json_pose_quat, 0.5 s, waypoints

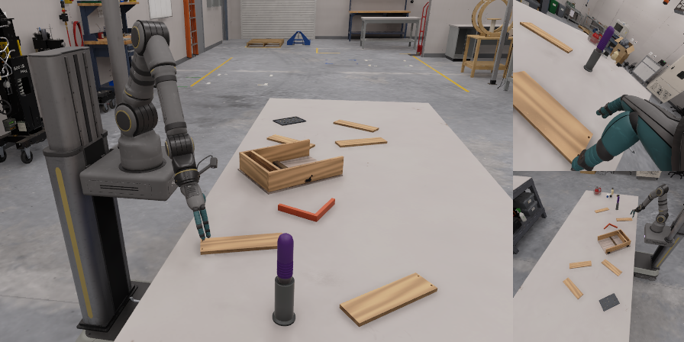R 350 -275 67, 18 6 -98, 35 -94 1, 76, tips 13 -5 104, 17 81 107, 4 85 105. Base. Camera 642 -1135 607, -16 90 -40, 98 17 -1
{"arm": {"position": [0.350, -0.275, 0.067], "rotation": [0.012, -0.980, -0.178, -0.094], "gripper": 0.076, "thumb": [0.013, -0.005, 0.104], "index": [0.017, 0.081, 0.107], "middle": [0.004, 0.085, 0.105]}, "base": [0.000, 0.000, 0.000]}

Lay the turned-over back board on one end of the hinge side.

{"arm": {"position": [0.360, -0.271, 0.068], "rotation": [0.005, -0.937, -0.347, -0.043], "gripper": 0.055, "thumb": [0.013, 0.011, 0.106], "index": [0.018, 0.076, 0.107], "middle": [0.004, 0.082, 0.106]}}
